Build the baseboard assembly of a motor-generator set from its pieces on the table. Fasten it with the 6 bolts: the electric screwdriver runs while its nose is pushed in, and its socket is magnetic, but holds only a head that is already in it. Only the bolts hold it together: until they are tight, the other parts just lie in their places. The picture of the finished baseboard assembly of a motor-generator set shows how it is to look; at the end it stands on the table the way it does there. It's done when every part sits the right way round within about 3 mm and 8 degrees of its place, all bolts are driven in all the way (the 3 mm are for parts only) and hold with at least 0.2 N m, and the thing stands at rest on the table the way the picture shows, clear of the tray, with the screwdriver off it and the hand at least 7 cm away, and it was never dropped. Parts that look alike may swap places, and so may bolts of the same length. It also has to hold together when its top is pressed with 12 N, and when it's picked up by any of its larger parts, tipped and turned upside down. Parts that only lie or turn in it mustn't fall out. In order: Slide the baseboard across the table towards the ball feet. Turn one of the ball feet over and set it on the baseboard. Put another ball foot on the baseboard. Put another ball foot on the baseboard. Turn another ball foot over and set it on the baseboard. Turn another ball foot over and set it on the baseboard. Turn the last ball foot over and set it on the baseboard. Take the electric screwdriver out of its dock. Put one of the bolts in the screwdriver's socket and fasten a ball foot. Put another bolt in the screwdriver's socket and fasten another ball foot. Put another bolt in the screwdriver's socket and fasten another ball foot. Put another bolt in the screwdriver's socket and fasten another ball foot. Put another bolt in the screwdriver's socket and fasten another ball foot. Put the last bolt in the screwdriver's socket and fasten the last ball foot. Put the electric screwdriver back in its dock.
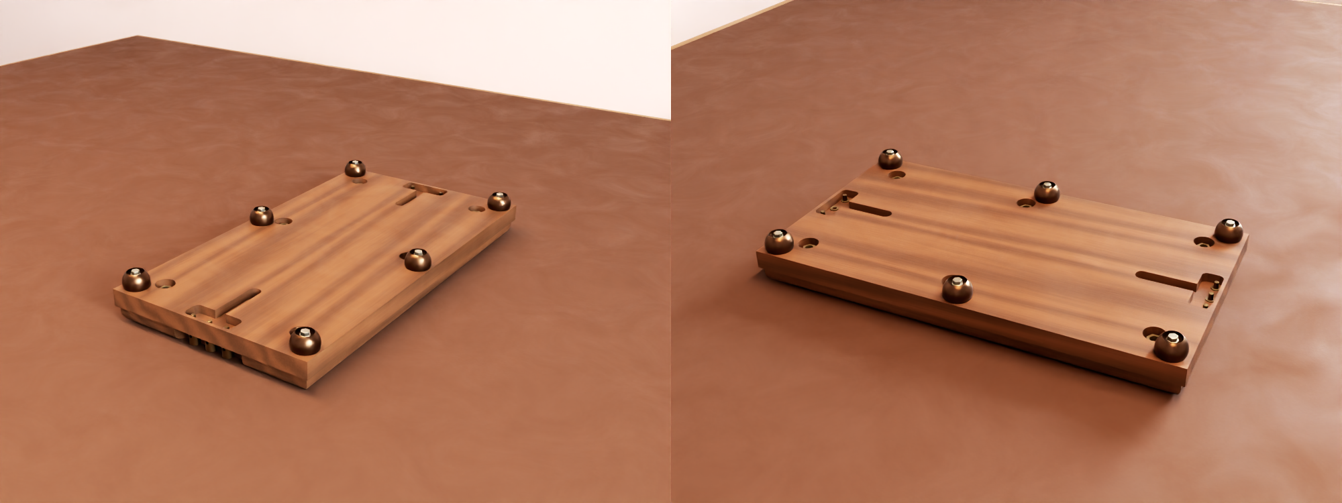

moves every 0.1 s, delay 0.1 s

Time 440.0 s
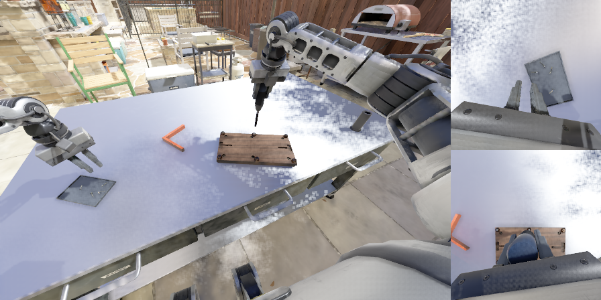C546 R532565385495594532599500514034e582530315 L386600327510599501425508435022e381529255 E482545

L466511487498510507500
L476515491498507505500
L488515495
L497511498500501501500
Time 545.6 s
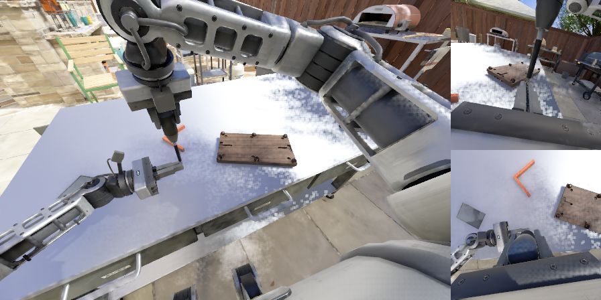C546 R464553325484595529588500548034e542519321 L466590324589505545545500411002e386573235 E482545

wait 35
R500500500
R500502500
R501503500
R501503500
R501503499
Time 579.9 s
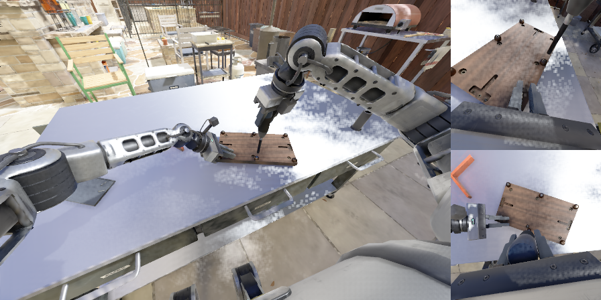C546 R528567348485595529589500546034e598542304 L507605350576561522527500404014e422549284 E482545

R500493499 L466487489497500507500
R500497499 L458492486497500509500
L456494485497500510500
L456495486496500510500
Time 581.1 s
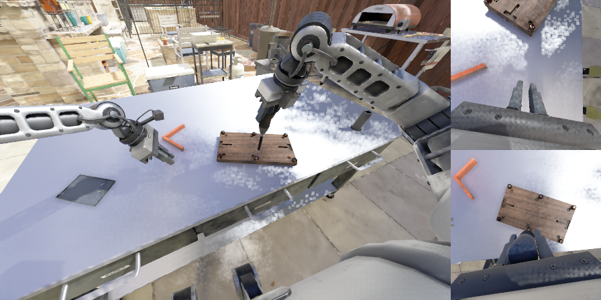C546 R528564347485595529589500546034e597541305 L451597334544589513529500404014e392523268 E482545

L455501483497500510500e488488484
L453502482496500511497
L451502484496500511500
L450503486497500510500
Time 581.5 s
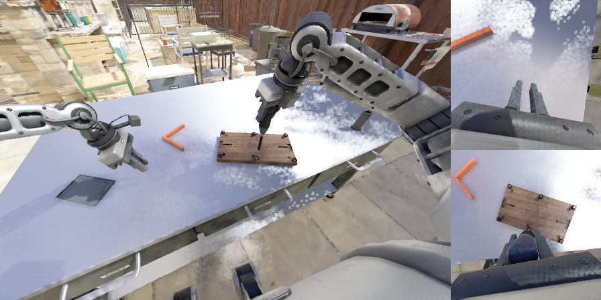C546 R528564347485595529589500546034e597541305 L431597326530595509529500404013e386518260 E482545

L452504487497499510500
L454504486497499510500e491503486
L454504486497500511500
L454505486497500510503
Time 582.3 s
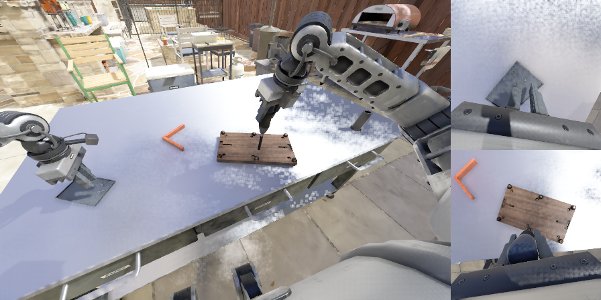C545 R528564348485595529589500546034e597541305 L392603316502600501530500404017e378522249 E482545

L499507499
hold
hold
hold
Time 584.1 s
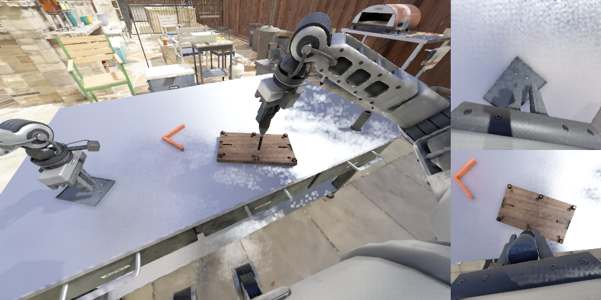C546 R528564348485595529589500546034e597541305 L390607315500600500530500404017e379523250 E482545

hold
hold
hold
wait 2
L500499499500500500503
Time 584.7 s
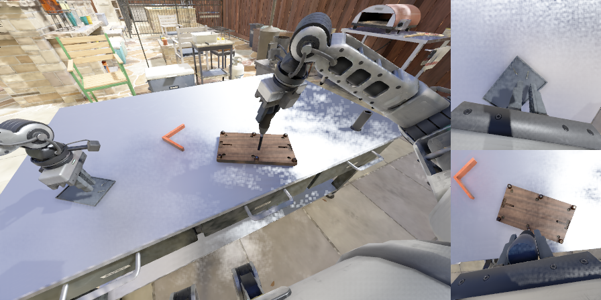C546 R528564348485595529589500546034e597541305 L390607315500600500530500404014e379523250 E482545

hold
L500500500501500500497
hold
L500500500500500500497
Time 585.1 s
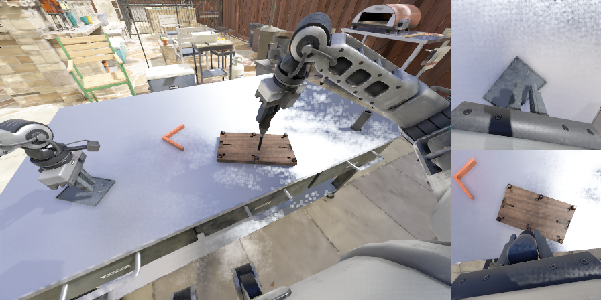C546 R528564348485595529589500546034e597541305 L390607315500600501529501404013e378523249 E482545

hold
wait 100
L499501500
L499502500
L500502500
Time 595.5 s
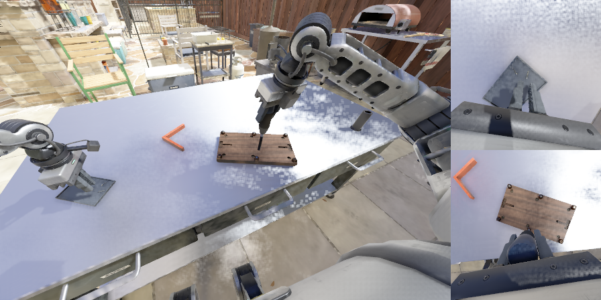C546 R528564348485595529589500546034e597541305 L390607315500600501530501404012e378523249 E482545

L500503500
L500504500
L500505500500499500500
L500505500
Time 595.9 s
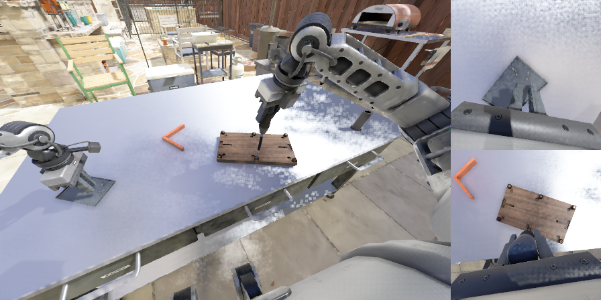C546 R528564348485595529589500546034e597541305 L390609315500600501530501405012e379524250 E482545

L500505500
L500505500
L501505500
L501505499
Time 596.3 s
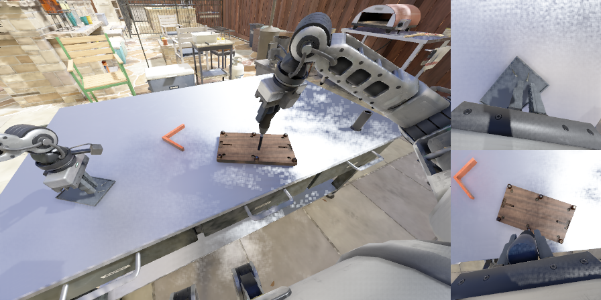C546 R528564348485595529589500546034e597541305 L390611315500600501530501405012e379525251 E482545

L500505499
L500505499
L500505500
L500505500
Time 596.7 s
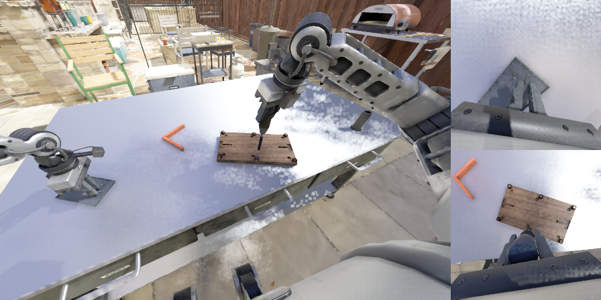C546 R528564348485595529589500546034e597541305 L390613315500600501530501405012e379526251 E482545

L500505500
L499504500
L499503500
L500503500
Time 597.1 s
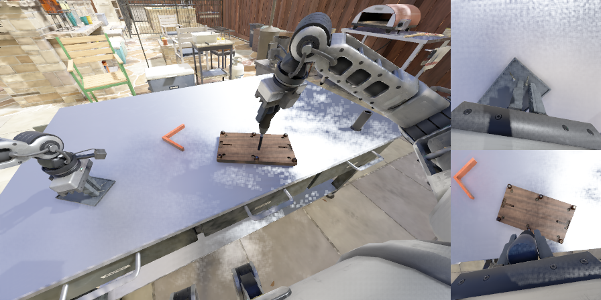C546 R528564348485595529589500546034e597541305 L390615315500600501530501405012e379527251 E482545

L500500500
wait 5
L500500500500500500497
hold
L500500500500500500497
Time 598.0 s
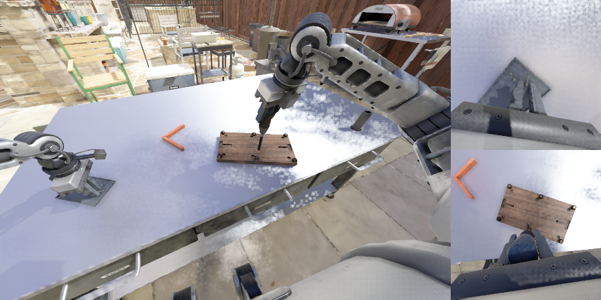C546 R528564348485595529589500546034e597541305 L390615315500600501530501405008e379527251 E482545

hold
hold
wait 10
L500498500
L499494500
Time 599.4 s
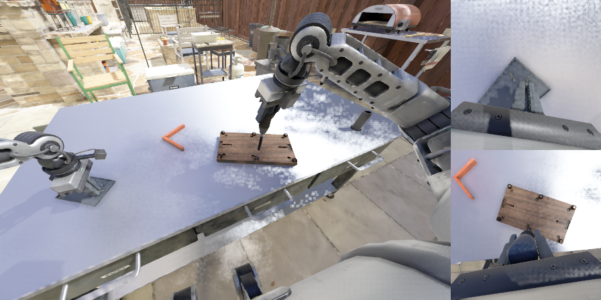C546 R528564348485595529589500546034e597541305 L390615315500600500530500405006e379527251 E482545

L495491500
L488492500
L481495500
L478497500
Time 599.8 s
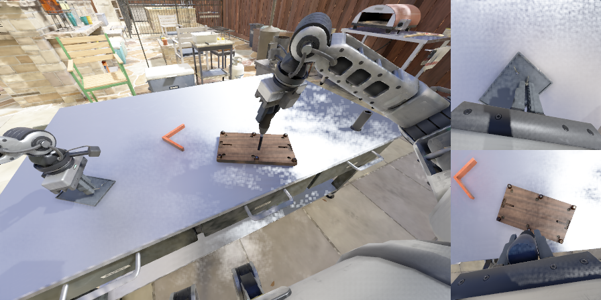C546 R528564348485595529589500546034e597541305 L385612315500600501530500405006e378526249 E482545

L482501500
L490505500
L496506500
hold
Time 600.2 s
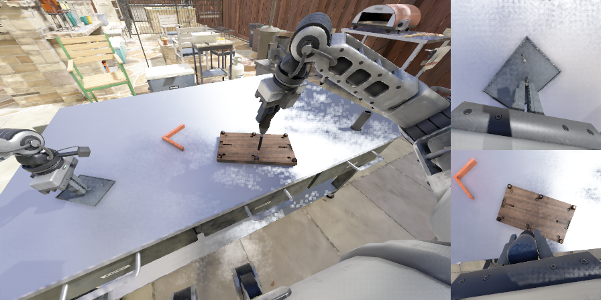C546 R528564348485595529589500546034e597541305 L380613315500600500530500405006e378528249 E482545

hold
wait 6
L500502500
L500503500
L500503500
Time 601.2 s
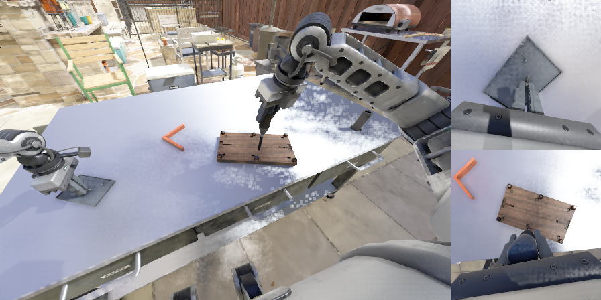C546 R528564348485595529589500546034e597541305 L380614315500600500530500405006e378528249 E482545

L499504500
L499505500
L500504500
L500500500
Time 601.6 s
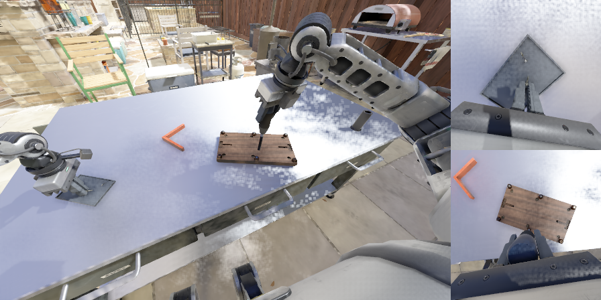C546 R528564348485595529589500546034e597541305 L380615315500600500530500405006e378529250 E482545

hold
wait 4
L500500500500500500506
hold
hold
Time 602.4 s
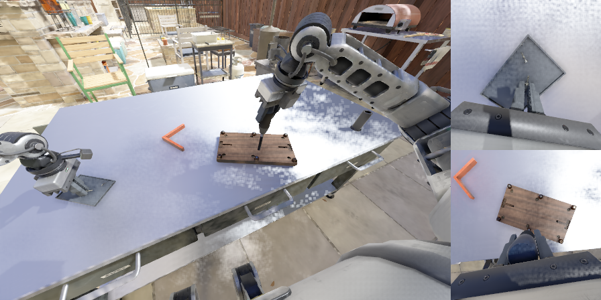C546 R528564348485595529589500546034e597541305 L380615315500600500530500405012e378529250 E482545

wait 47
L500498500
L500494499500499500500
L500488499500495500500
L500484500500485500500
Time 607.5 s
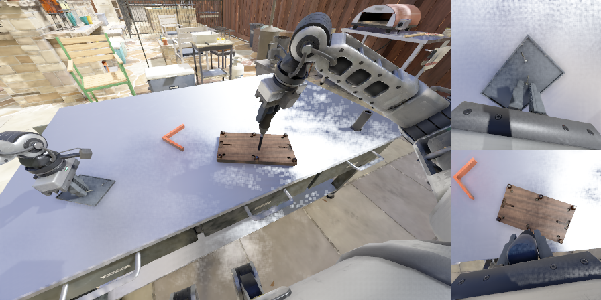C546 R528564348485595529589500546034e597541305 L380613315500600500532500405012e378527249 E482545

L501484500500476500500
L502490500500471500500
L501496501500469500500
L502498501500468500500
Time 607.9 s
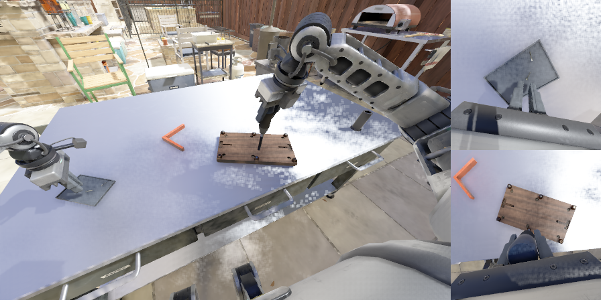C546 R528564348485595529589500546034e597541305 L380608315500600501564501423012e378525248 E482545

L502497501500468500504
L502496500500468499500e501494502
L502496500500468499497
L503497500500468500500e499502498
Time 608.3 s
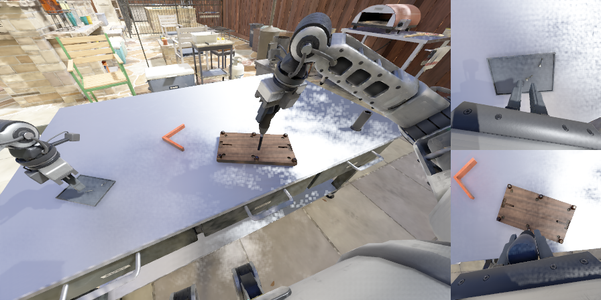C546 R528565348485595529589500546034e597541305 L381607315500600500593500463015e378524249 E482545

L502498500500468500500
L501497500500467500500
L501496500500467500500
L502497500500468500500
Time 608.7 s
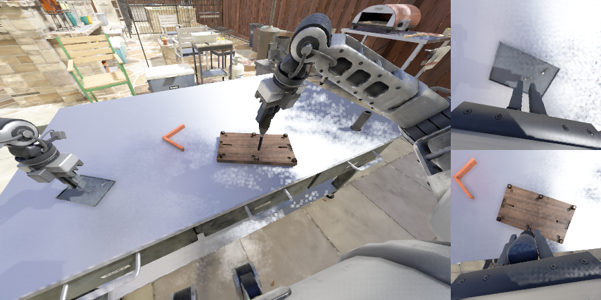C546 R528565348485595529589500546034e597541305 L382606315500600501600500506013e378524248 E482545

L502498501500468500505
L502498501500468500500
L502497500499468500500
L502497500499468500497
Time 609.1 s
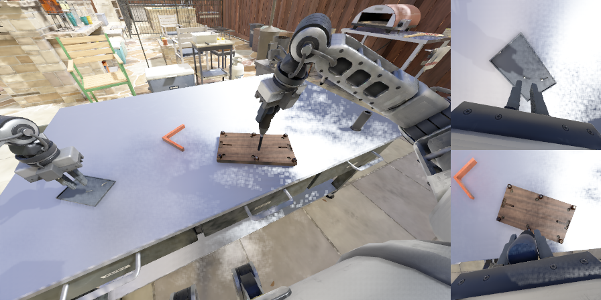C546 R528565348485595529589500546034e597541305 L382605315499600500585500552018e378523248 E482545

L501497501500468500500
L502497501500468500500
L502498500500468500500
L502498500500468500500
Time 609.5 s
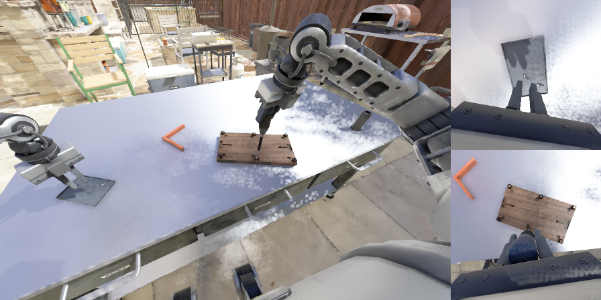C546 R528565348485595529589500546034e597541305 L383603316499600500550501587015e378522249 E482545

L502497500500467500500
L502497500500467500504
L502500500500469500500
L502507499500471500500
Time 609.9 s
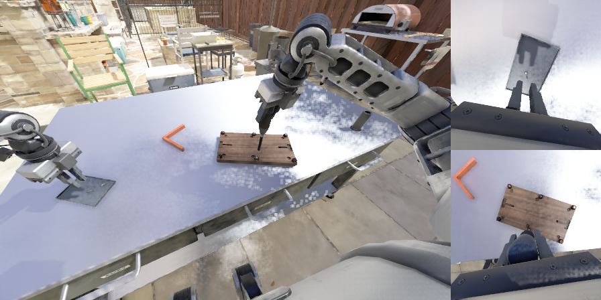C546 R528565348485595529589500546034e597541305 L384602316499600500496500600019e379521249 E482545

L501512499500477500497
L500513500500488500500
L500510500
hold
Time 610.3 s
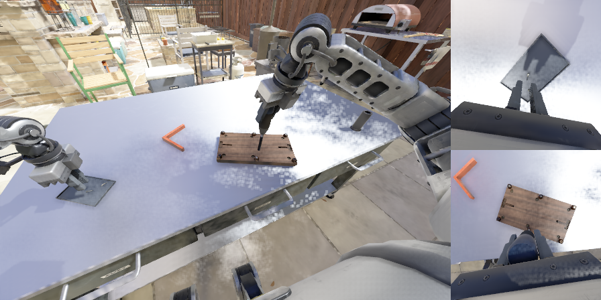C546 R528565348485595529589500546034e597541305 L385606316500600499470500595016e379523250 E482545

L500501500500500500500
hold
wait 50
L500501500
L501502500
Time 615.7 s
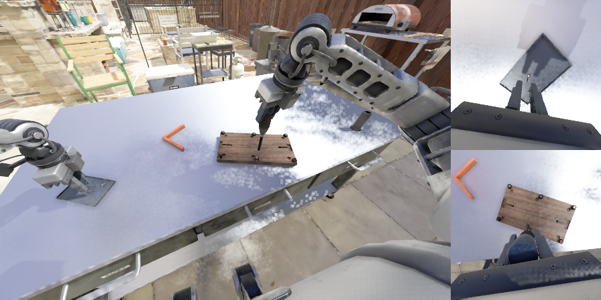C546 R528565348485595529589500546034e597541305 L385608316499600499469501595016e379523250 E482545

L501503501
L500503501
L499503500
L500503500
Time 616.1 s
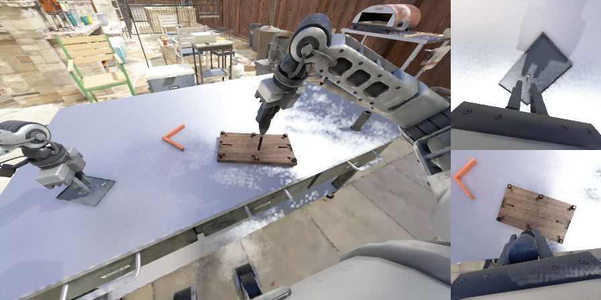C546 R528565348485595529589500546034e597541305 L385609316500600499469501595016e379524251 E482545

L500504500
L500505501
L500506501
L500506501
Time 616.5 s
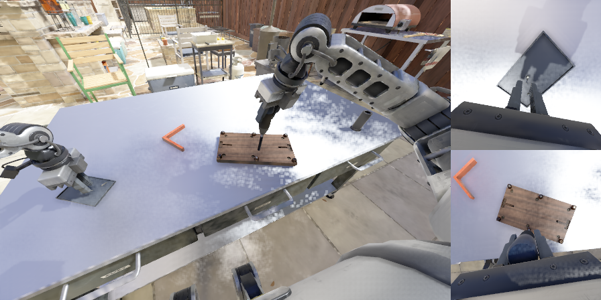C546 R528565348485595529589500546034e597541305 L385611316500600499470501595016e380525252 E482545

L500505501
L500505501
L500506501
L499506501
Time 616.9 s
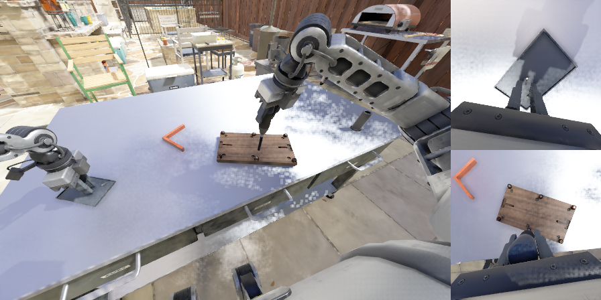C546 R528565348485595529589500546034e597541305 L385614317499600499469501595016e380527253 E482545

L500505500
L500505500
L500505500
L501504499
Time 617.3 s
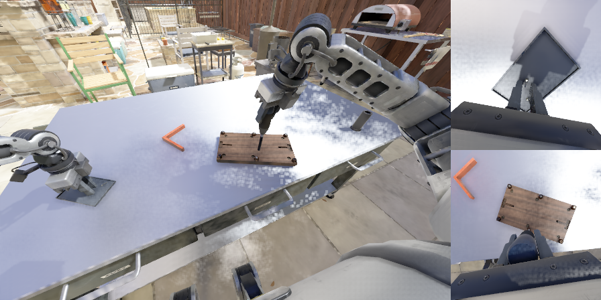C546 R528565348485595529589500546034e597541305 L385616317499600499469501595016e380528253 E482545

L500500500
hold
hold
hold
hold
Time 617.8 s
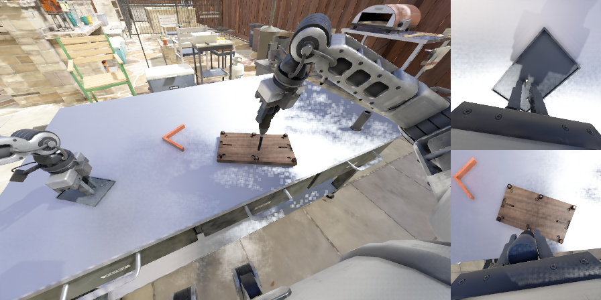C546 R528565348485595529589500546034e597541305 L385616317499600499469501595016e380528253 E482545

hold
L501500499500500500497
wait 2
L499500500500500500497
hold
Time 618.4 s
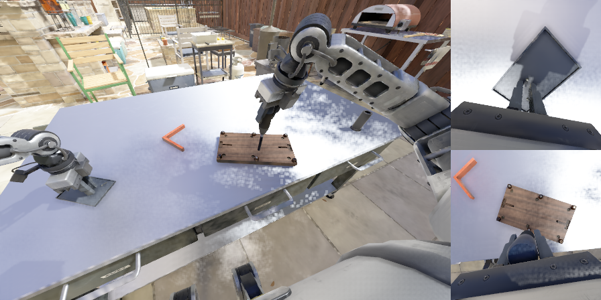C546 R528565348485595529589500546034e597541305 L385616317499600499470501595010e380528253 E482545

L500500500500500500497
hold
L500500500500500500497
hold
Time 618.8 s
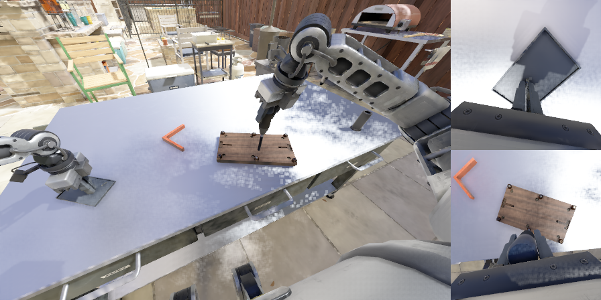C546 R528565348485595529589500546034e597541305 L385616317499600499470501595002e380528253 E482545

hold
hold
hold
L500500500500500500507
hold
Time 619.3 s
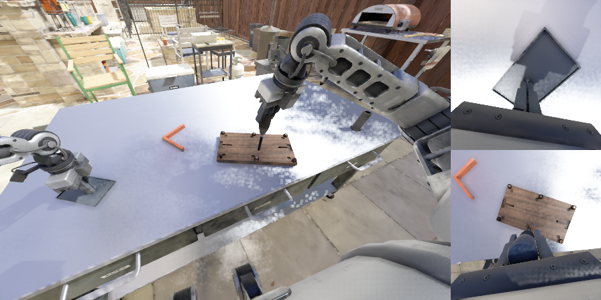C546 R528565348485595529589500546034e597541305 L385616317499600499470501595002e380528253 E482545

hold
hold
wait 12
L500495499
L500488499501501499500
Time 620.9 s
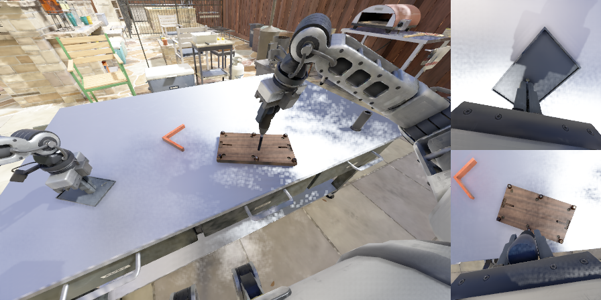C546 R528565348485595529589500546034e597541305 L385616317499600499470501595002e380528253 E482545

L506481500503508497500
L514477501504516494500
L521480502506522491500
L526486503509526489500
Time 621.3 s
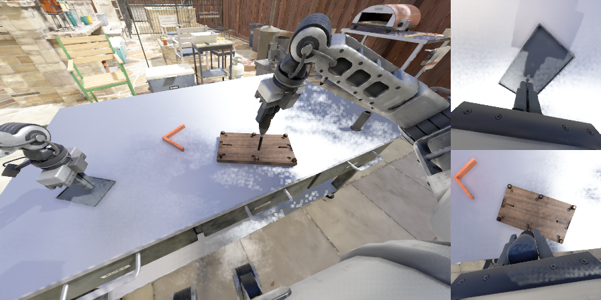C546 R528565348485595529589500546034e597541305 L389607317506600504486497599002e378525248 E482545

L530491503511529489500
L530492504513529489500
L529491504515528491500
L528491503517527492500
